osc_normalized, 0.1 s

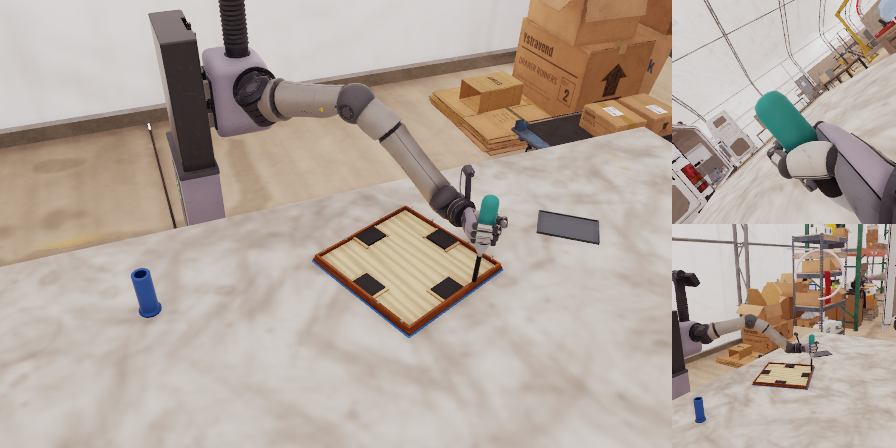R 419 -752 178, 65 -76 9, -76 -64 9, 0, tips 30 49 88, 16 28 65, 4 26 63, -7 23 60. Base. Camera -233 -1495 914, 28 74 -61, 94 -35 0

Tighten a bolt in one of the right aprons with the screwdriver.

[-0.001, 0.001, 0.021, 0.000, 0.000, 0.000, 1.00, 0.000, 0.000, 0.000, 0.000, 0.000, 0.000, 0.000, 0.000, 0.000, 0.000, 0.000, 0.000, 0.000, 0.000, 0.000]
